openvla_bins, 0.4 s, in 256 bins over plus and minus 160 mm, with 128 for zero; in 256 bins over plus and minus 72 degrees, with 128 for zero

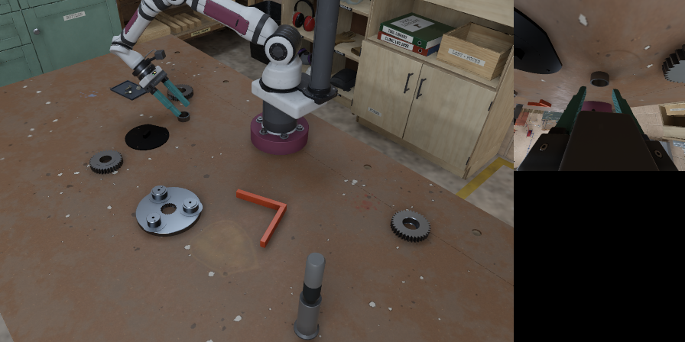R -234 -197 1341, 67 69 28, 32 -61 72, 50. Camera 758, 0 -76 -65

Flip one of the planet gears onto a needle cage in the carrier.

129 122 123 128 128 128 159
